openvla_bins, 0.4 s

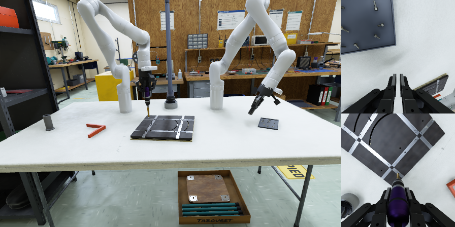R -141 -118 1113, 4 94 33, -85 21 -49, 31. L 449 -17 1037, -43 85 30, -54 3 -84, 8. Camera 430, -4 -94 -33

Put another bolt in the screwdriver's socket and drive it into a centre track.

128 131 128 128 128 128 63 157 128 124 159 54 68 26
